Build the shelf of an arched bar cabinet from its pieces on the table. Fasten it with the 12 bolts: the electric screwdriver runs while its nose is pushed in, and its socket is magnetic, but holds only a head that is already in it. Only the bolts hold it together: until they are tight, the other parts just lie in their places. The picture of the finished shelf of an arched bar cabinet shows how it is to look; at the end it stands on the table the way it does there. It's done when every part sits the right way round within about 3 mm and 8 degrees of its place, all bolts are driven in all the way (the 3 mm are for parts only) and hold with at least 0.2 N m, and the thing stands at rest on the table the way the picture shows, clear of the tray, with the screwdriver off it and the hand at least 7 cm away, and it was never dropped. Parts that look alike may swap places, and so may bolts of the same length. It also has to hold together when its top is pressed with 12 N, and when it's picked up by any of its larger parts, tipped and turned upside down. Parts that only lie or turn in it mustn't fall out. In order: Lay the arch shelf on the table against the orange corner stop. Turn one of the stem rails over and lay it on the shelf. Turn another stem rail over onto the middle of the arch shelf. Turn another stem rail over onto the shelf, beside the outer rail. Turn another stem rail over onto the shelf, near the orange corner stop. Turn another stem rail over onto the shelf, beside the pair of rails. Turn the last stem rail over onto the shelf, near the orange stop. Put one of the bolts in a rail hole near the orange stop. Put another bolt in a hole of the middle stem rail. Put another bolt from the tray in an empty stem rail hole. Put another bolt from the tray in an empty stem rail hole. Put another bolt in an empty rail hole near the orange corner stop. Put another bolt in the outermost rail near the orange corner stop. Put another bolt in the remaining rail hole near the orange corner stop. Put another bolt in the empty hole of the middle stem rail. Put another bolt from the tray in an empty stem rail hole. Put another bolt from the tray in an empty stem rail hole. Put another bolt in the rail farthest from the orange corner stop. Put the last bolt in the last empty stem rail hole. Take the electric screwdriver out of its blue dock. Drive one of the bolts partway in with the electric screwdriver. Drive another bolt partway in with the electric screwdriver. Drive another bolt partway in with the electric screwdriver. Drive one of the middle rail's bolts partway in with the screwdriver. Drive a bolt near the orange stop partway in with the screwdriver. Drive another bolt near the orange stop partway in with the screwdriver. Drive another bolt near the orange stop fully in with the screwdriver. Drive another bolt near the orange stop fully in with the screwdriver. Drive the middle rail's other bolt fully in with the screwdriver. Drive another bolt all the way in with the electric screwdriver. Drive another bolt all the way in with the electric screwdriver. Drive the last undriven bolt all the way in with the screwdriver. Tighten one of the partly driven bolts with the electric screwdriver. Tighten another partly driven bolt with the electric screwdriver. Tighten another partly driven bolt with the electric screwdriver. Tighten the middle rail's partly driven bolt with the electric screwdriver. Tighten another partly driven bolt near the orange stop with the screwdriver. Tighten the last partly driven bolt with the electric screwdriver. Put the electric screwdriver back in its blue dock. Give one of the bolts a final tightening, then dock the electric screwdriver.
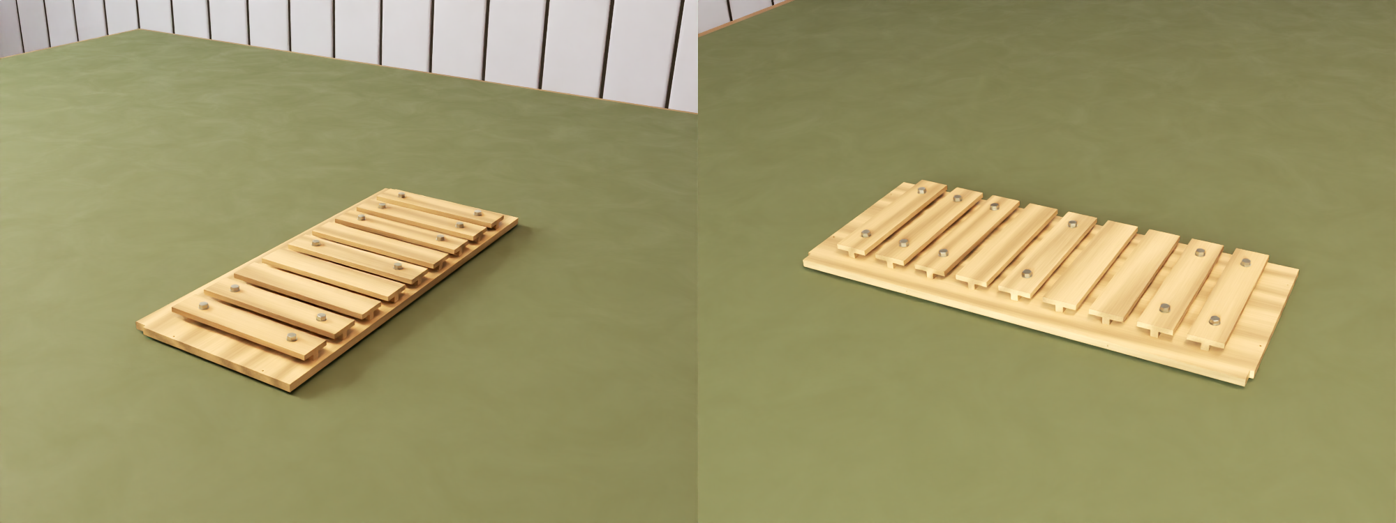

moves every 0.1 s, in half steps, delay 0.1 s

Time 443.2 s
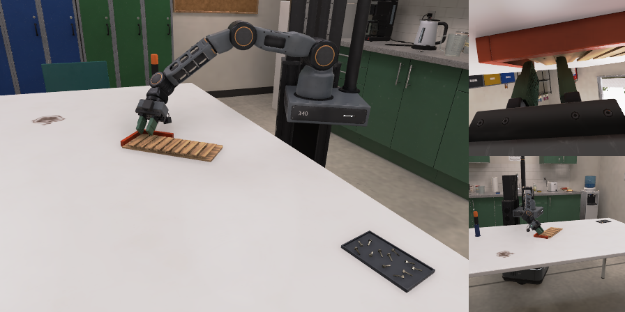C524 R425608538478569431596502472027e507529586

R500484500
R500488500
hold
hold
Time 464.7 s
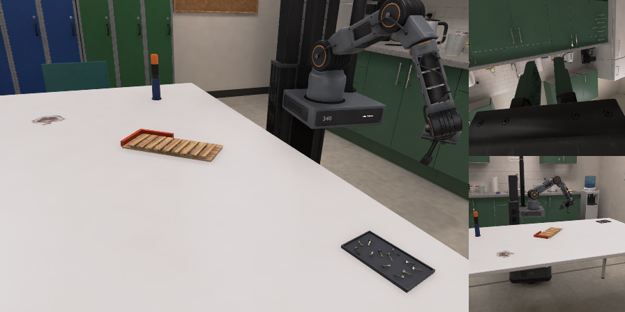C524 R666598510549550571417500556021e618507519

R483500484500506500500 B559497439
R483500486500506500500 B563496435
R484500488 B566496432
R487500491500504500500 B568495429
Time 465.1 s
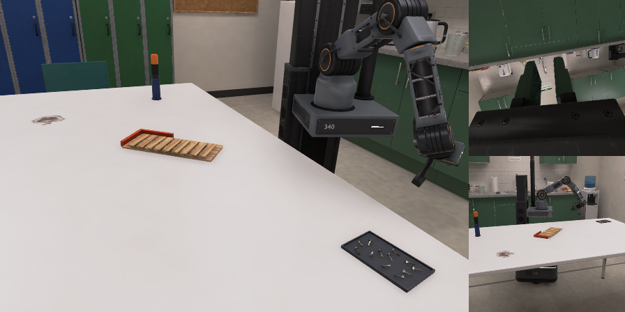C524 R647598468564550558433500574021e603507487

R490500495 B570495428
R493500496 B570495429
R498500499 B568495431
R503500503 B565496432
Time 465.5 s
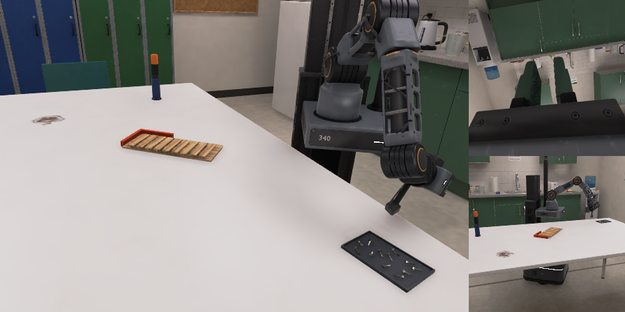C524 R619598428576550542452500588021e580507457

R506498505 B562496437
R509498503500498500500 B558496441
R511500503500496500500 B552497446
R516500504500494500500 B545498455
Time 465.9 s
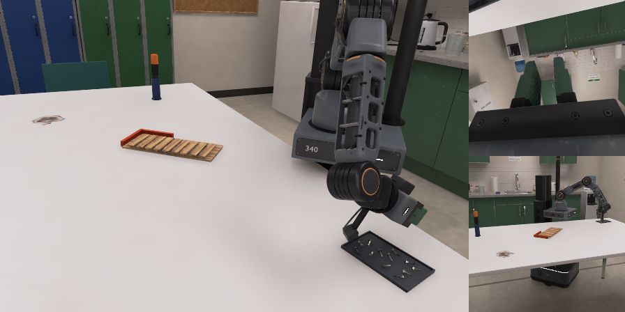C524 R590598399582550527469500595021e559507436

R522498504500494500500 B538498462
R526498503500494500500 B530498469
R526500503500494500500 B521499478
R530500503500492500500 B512499489
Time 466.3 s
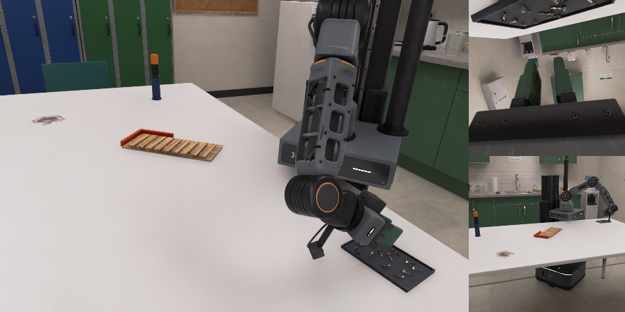C524 R575598385584550522475500597021e549507425

R534500502500492500500
R530498501500494500500
R520498502500496500500
R506500500
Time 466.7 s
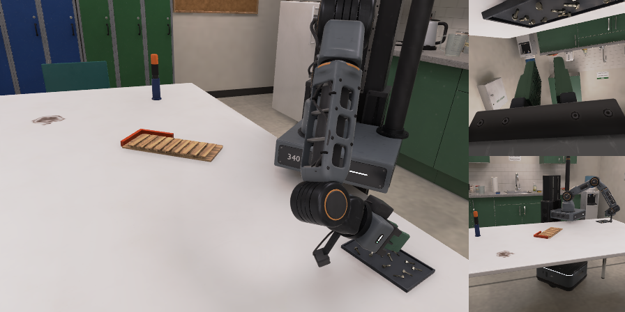C524 R580597384583550525471500596021e551507423

R502500499
hold
hold
R502500499500498500500
